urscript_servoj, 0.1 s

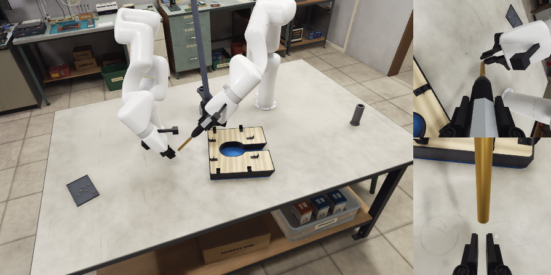R joints -43 -21 33 159 53 54 -130, 367 -296 105, 9 48 -87, 98 -18 0, 10. L joints 35 7 9 118 55 44 -29, 396 -132 239, -15 -68 -72, -52 -57 64, 30. Camera 1276 -384 923, -74 21 -64, 32 95 -6
servoj([-0.7539, -0.3622, 0.5815, 2.7714, 0.9289, 0.9421, -2.2621]) # right
rq_move(227) # right
servoj([0.6150, 0.1162, 0.1552, 2.0595, 0.9677, 0.7735, -0.5032]) # left
rq_move(168) # left

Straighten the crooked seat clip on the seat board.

servoj([-0.7648, -0.3004, 0.5296, 2.7606, 0.9694, 0.9774, -2.3516]) # right
servoj([0.6215, 0.1343, 0.1624, 2.0553, 0.9803, 0.7547, -0.5111]) # left
rq_move(255) # left
